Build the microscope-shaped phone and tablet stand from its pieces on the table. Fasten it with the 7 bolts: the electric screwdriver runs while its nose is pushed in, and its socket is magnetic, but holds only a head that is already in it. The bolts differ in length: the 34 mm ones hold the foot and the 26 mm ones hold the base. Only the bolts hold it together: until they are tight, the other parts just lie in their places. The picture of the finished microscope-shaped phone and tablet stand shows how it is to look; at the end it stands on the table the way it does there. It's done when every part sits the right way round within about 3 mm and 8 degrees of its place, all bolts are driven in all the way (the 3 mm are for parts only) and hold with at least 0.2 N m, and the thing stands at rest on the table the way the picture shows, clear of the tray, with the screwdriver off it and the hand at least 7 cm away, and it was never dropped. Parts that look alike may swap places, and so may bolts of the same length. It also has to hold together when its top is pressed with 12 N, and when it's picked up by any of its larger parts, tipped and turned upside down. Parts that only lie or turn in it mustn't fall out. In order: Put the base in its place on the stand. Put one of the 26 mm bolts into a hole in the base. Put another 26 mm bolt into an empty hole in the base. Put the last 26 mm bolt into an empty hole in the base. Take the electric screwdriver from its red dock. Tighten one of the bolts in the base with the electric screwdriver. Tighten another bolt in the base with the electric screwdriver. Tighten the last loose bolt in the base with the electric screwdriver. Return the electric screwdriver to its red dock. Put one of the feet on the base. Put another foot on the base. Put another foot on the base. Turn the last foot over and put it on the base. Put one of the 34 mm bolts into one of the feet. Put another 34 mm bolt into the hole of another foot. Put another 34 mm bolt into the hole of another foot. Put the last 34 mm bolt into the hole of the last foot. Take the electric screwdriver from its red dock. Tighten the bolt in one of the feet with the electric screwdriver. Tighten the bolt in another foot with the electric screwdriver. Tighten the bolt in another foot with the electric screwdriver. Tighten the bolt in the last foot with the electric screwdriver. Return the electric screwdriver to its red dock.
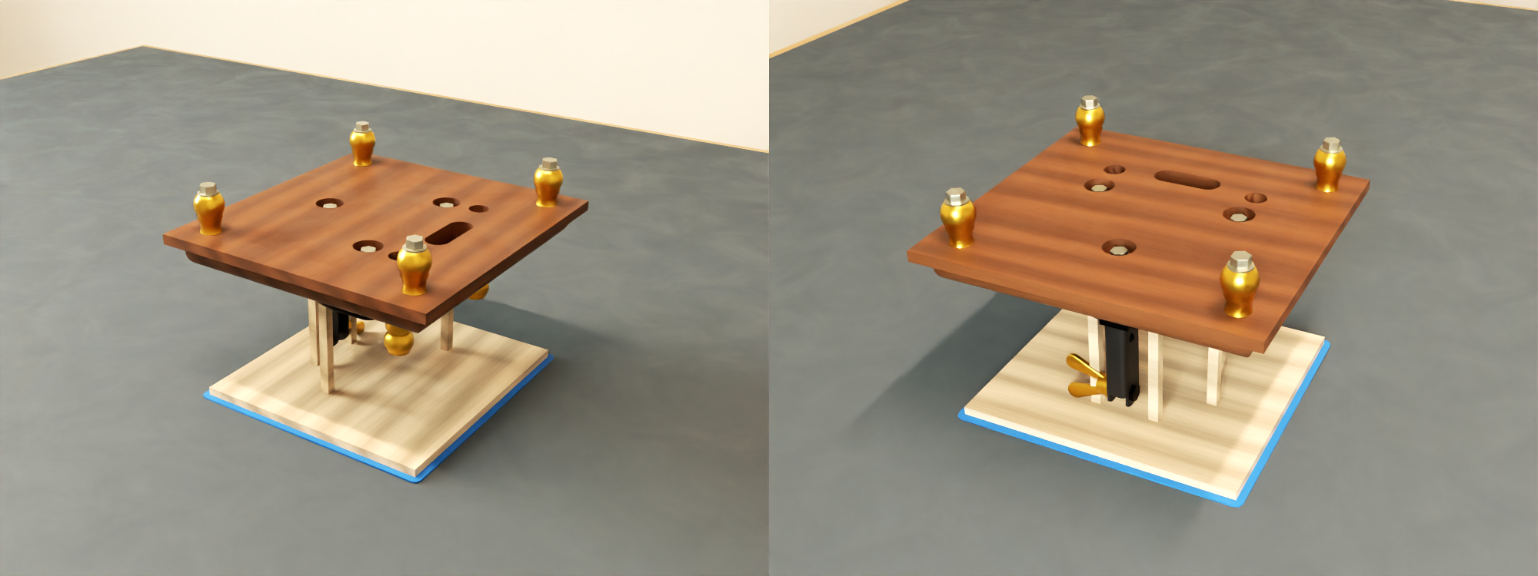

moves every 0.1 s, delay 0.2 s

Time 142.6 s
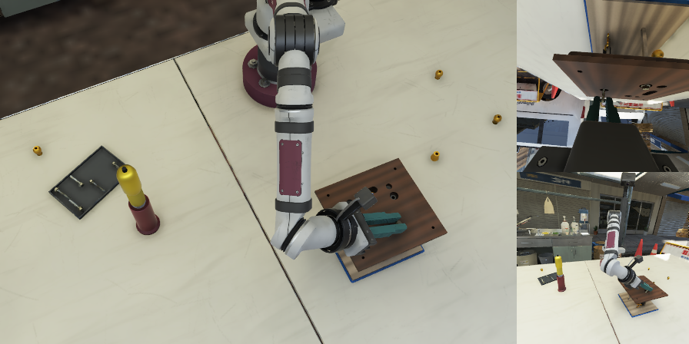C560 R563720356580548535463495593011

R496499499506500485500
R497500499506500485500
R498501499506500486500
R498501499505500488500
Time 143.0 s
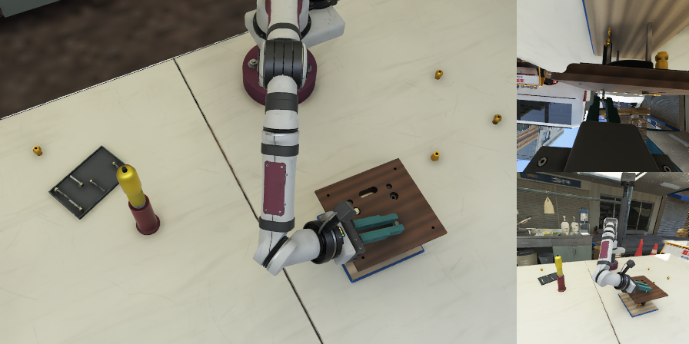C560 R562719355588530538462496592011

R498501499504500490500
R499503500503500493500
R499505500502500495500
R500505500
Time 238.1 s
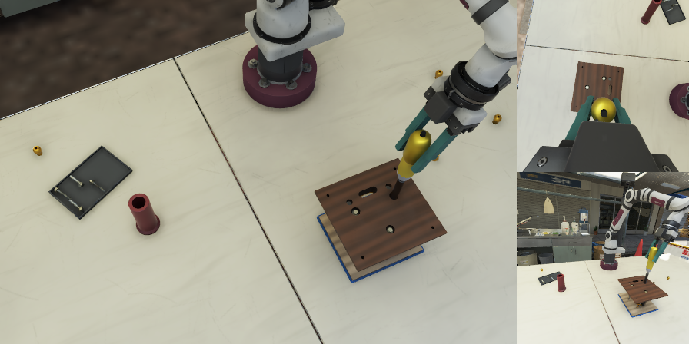C560 R560688370470595487460500592035

hold
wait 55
R499501500
R499495500
R497487499
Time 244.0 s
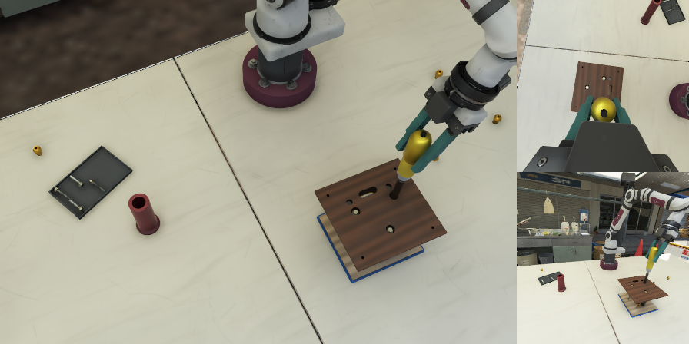C560 R560688370470595487460500592035

R495477496
R488470491500501501500
R476473483500502500500
R465479478500503500500
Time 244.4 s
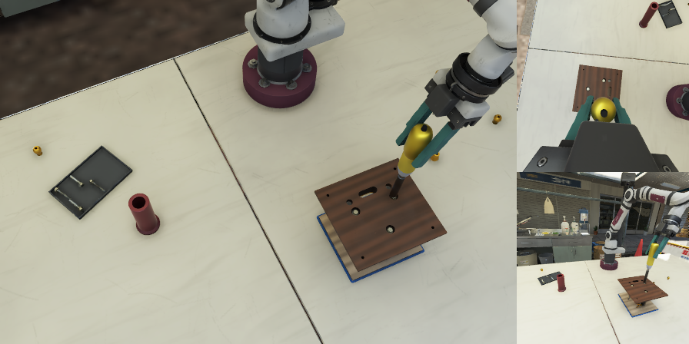C560 R559682369470595487460500592035

R457483477499504500500
R452487479499504501500
R450490480499504501500
R449492483500505501500
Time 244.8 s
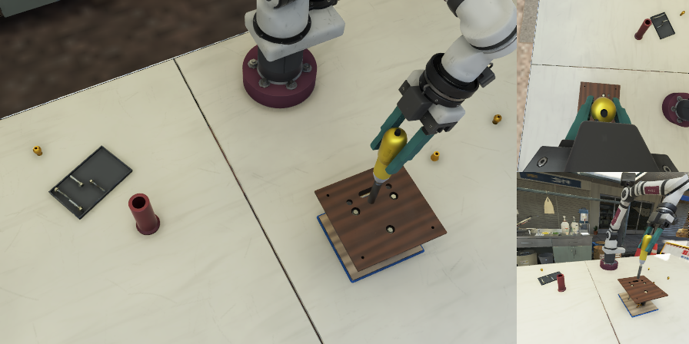C560 R544674361470595489465500594035

R447494485500505501500
R446495487499505501500
R448496491499504501500
R449496495500504501500
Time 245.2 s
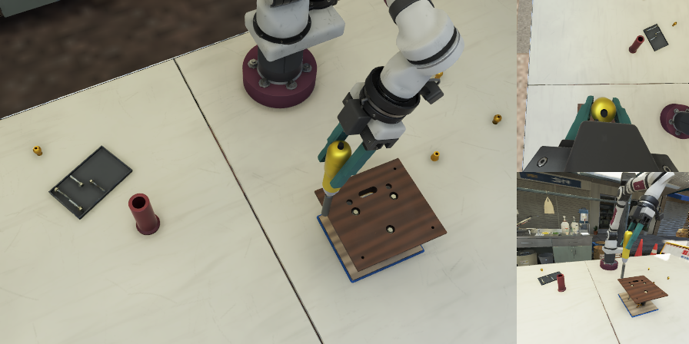C560 R522671354470595491471500596035

R448497498500504501500
R447497500500505501500
R446498502500505501500
R446499504500505501500
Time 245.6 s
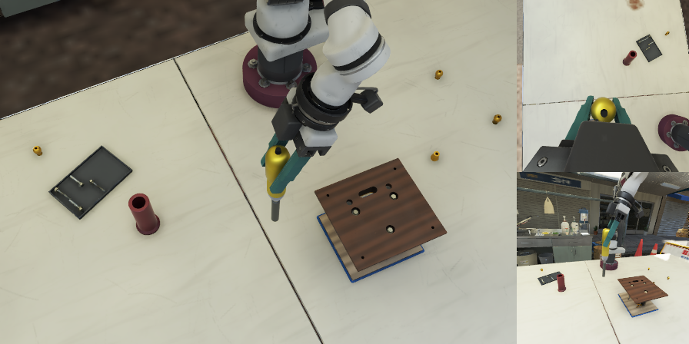C560 R501670352469595493477500597035

R446502507500505501500
R447504509500505501500
R447505511500505501500
R448505514500505501500
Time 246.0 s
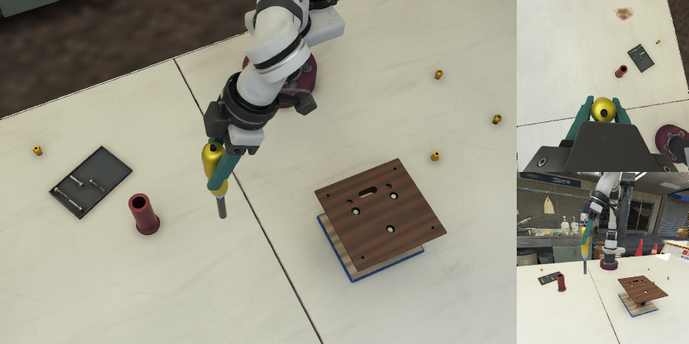C560 R479671354469595495483500599035

R450507518500504501500
R452510521500504501500
R455513522500504501500
R460516521500503501500
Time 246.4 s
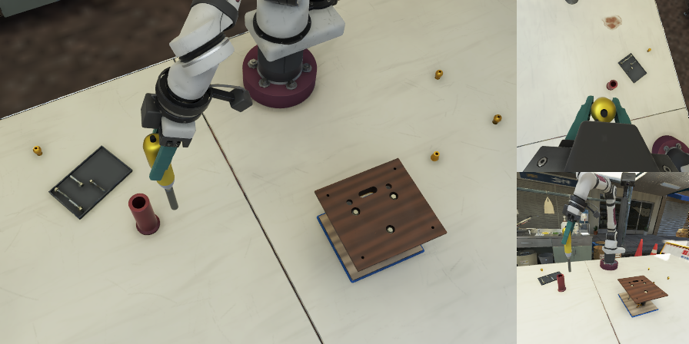C560 R458674360468595497489500599035

R469518517500502501500
R479518511
R490517505
R497513502
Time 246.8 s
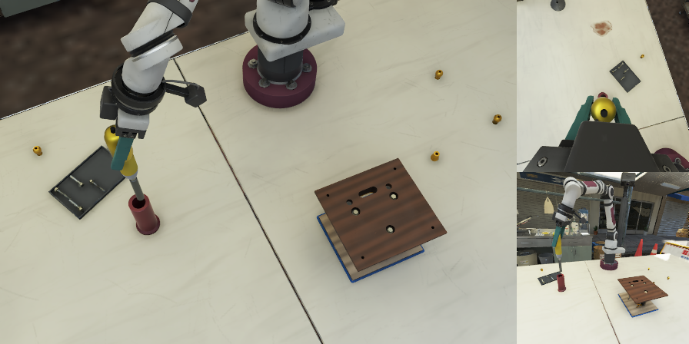C560 R443680368467595498493500600035

R500507500
hold
hold
hold
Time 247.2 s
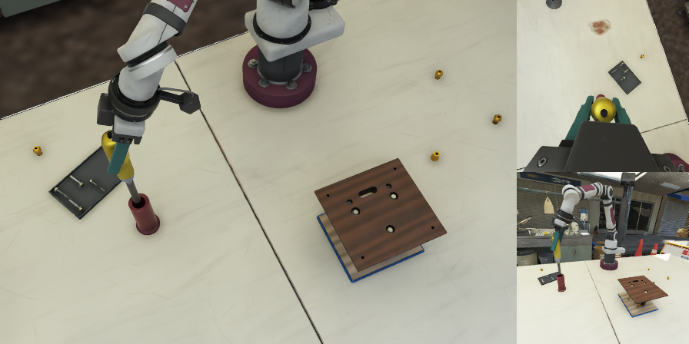C560 R441685369467594498494500600035

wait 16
R501503501
R502507501
R501511500
R501513499
R500517499
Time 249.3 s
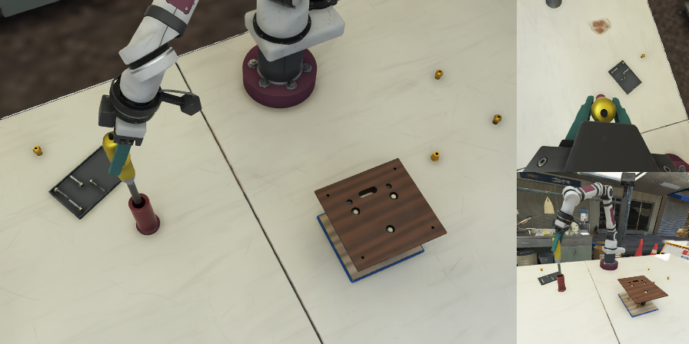C560 R441687369467594498494500600035

R500520499
R500522500
R501523501
R500522501
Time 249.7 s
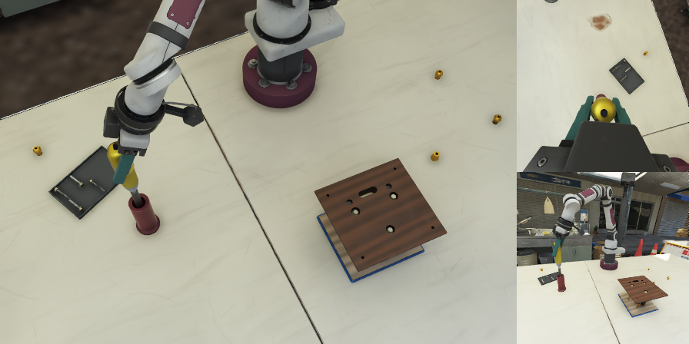C560 R441694368467594498494500600035

R499521500
R499519500
R499516500
R500512501
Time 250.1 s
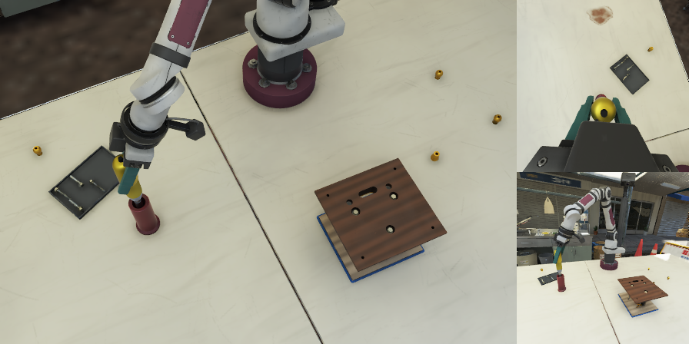C560 R441703369467594498494500600035

R500509501
R501505500
R501503500
hold
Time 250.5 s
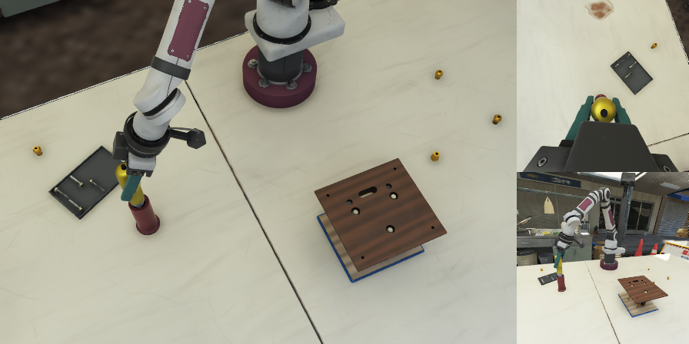C560 R441709369467594498493500600035

R500502500500500500517
hold
hold
hold
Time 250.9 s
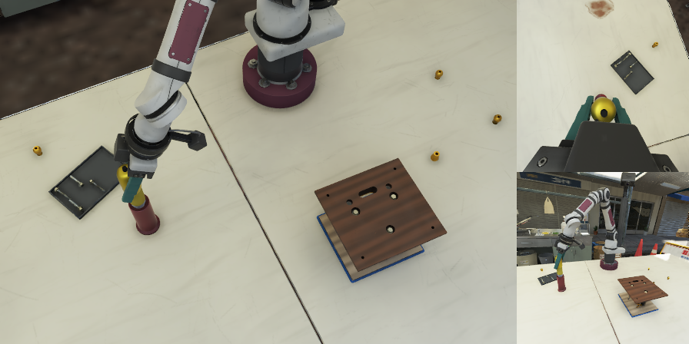C560 R441710369467594498494500600035

hold
hold
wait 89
R502499500
R506496500
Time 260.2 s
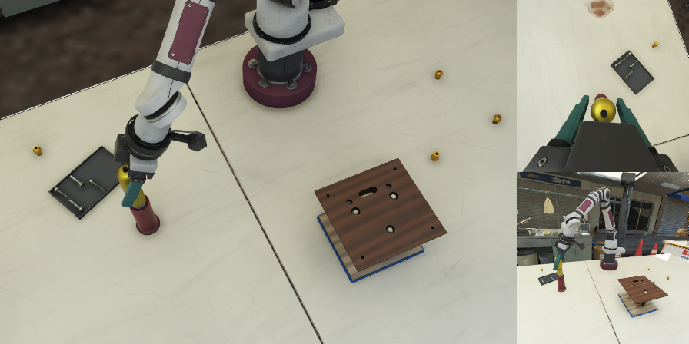C560 R441711369467594498494500600052

R511493500
R517488501
R521482503
R521472503500501499500
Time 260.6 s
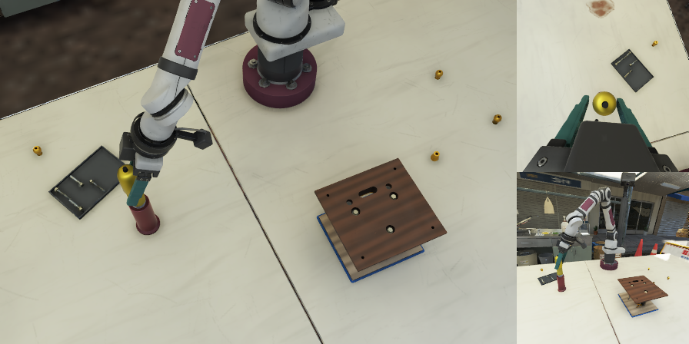C560 R444709369467594498493500600052

R516463503
R505454504500503499500
R493452506500504499474
R477460508501505498500
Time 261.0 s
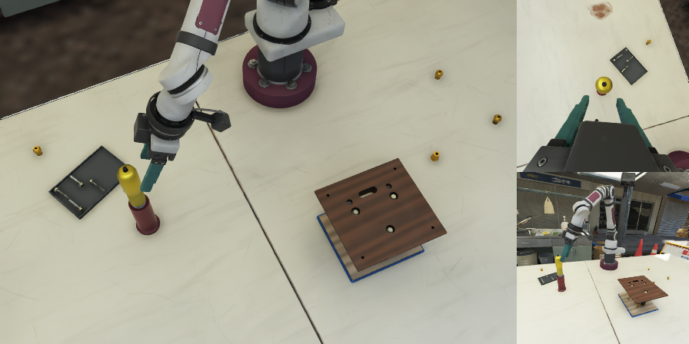C560 R452696370467594498494500600052

R463474511501506498500
R454490514500507498500
R450504516500507499500
R450514518500507499500
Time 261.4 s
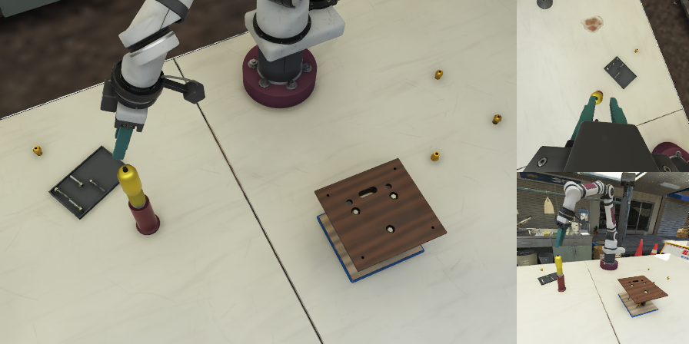C560 R441682374470595500502500600026

R452520520500506499500
R455525521500506500500
R458528522500506500500
R461530522500507499500
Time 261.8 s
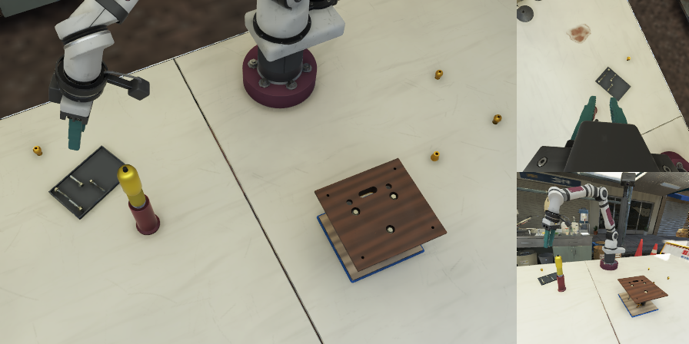C560 R422688381473596503511500599026

R462531522500506499500
R464532523500506499500
R466534524500506499500
R468536525500506500500
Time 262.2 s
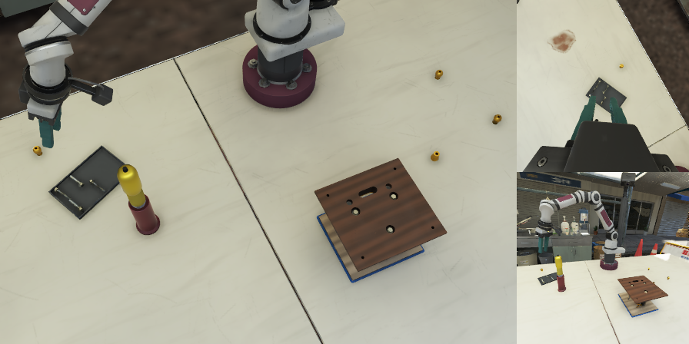C560 R406700390476597505520500598026

R469537526500506500500
R470538525500507499500
R471540523500506499500
R473543523500506500500
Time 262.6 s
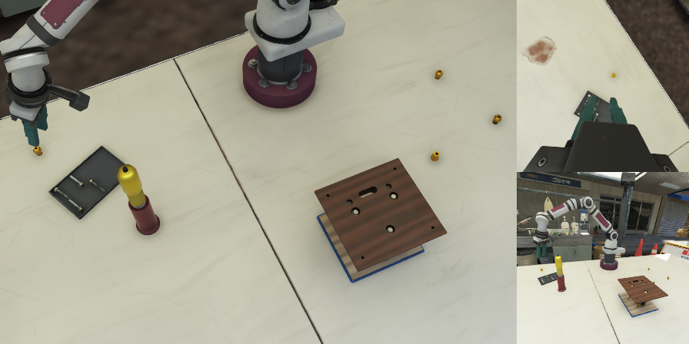C560 R393715400478597507528499596026

R476544522500505500500
R483541516500504500500
R489536510
R493527506
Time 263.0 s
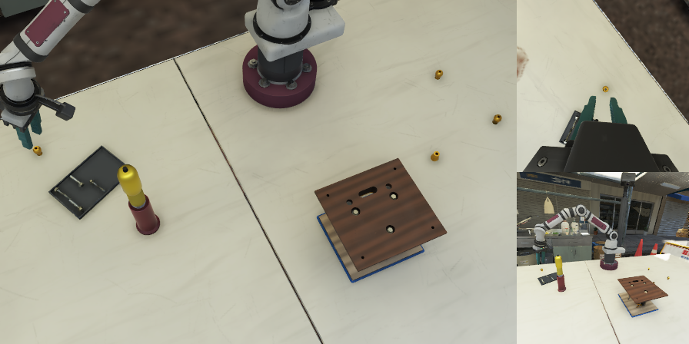C560 R383732409481598509535498593026

R495519503
R497510501
hold
hold
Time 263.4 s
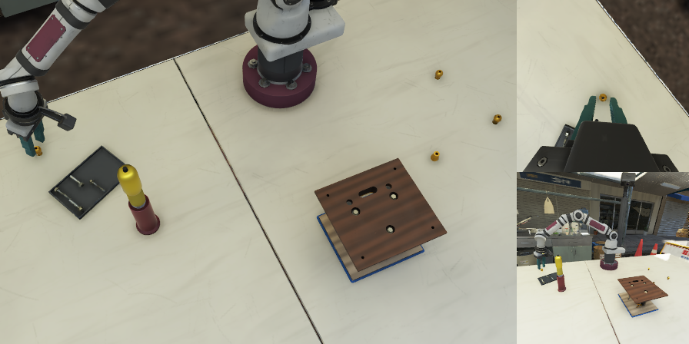C560 R381742411481598509536499593026

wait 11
R500501500
R500504501
R499508501
R498509501
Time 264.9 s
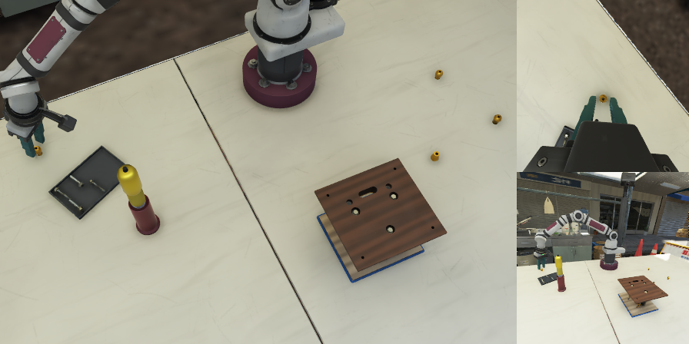C560 R381743411481598509536499593026

R498508500
R498506500
R498505500
R499503500
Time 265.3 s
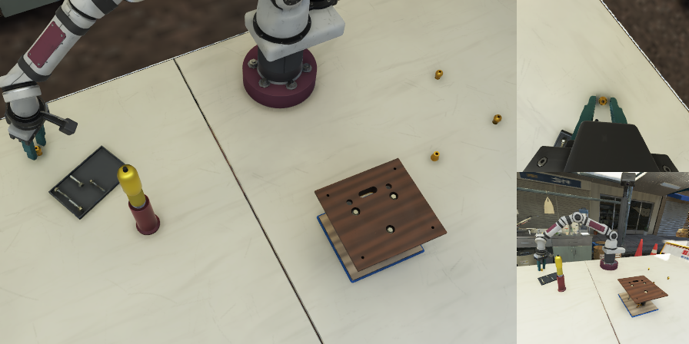C560 R380746411481598509536499593026

R499502500
hold
R500501500
R501501500500500500488
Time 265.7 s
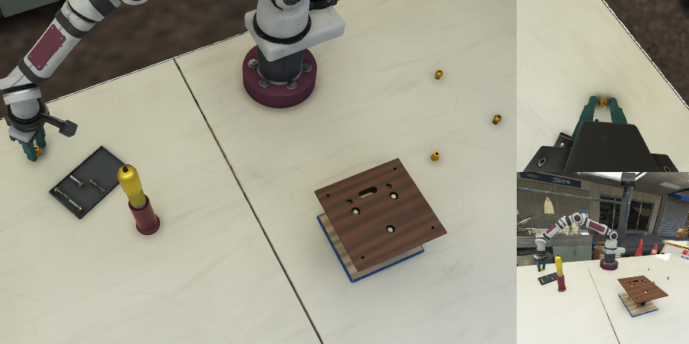C560 R379748411481598509536499593026

hold
hold
hold
R499499500500500500496
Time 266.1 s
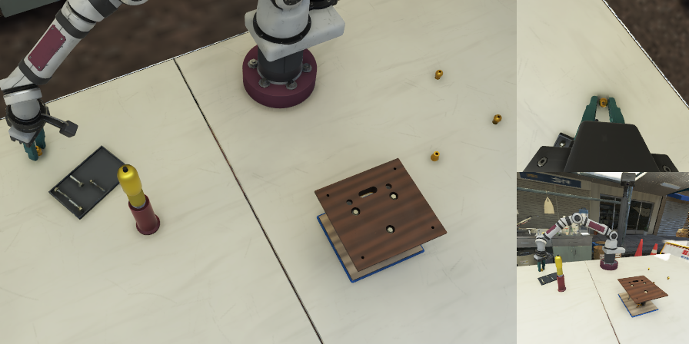C560 R380748411481598509536499593017

R500496500
R500492500
R500485500
R499480499
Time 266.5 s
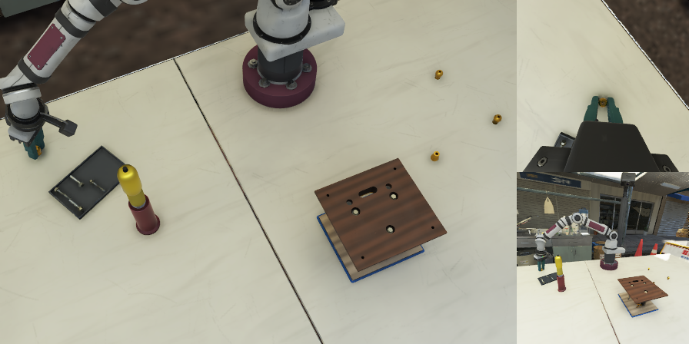C560 R380747411481598509536499593016

R499485499
hold
hold
hold
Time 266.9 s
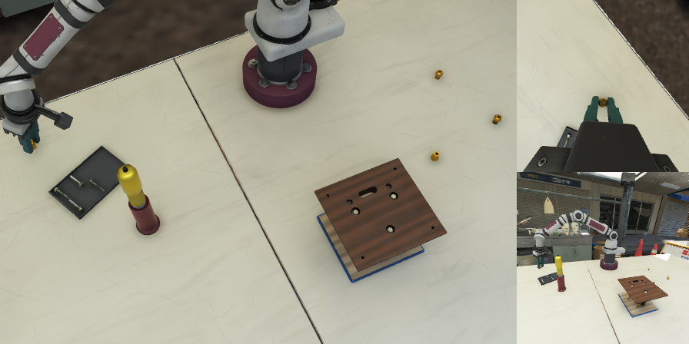C560 R379741411481598509536499593016

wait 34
R501493499
R503483497
R507474489500499500500
R512469478500497500500
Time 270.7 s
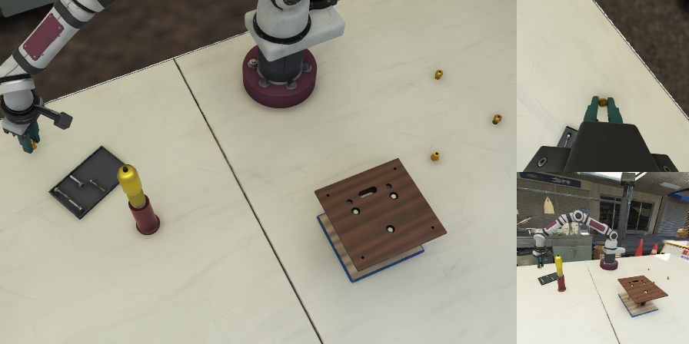C560 R379740411481598509536499593016

R518468467500494500500
R522469462500492499500
R527473459500490499500
R530477458500488499500
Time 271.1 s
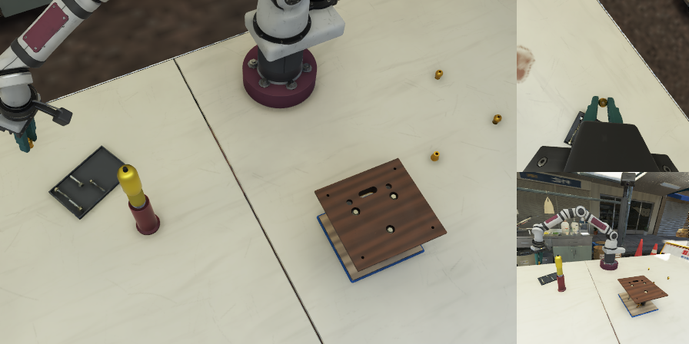C560 R384728403479598508532499595016

R532480458500488500500
R533483457500488499500
R536485459500488499500
R539485460499487499500
